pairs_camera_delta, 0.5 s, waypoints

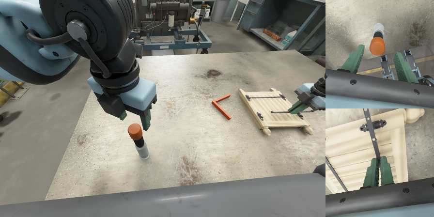R 622 11 554, 0 62 79, 3 79 -62, 6. L -71 28 291, 0 62 79, 91 33 -25, 60. Base. Head -5 52. Camera 1272, 0 -62 -79

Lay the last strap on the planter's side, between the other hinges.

R: position x=-37 y=+10 z=+10 rotation rx=+0.0 ry=-0.2 rz=+0.1 grip=-2 | base forward=+0 left=+0 turn_left=+0.0
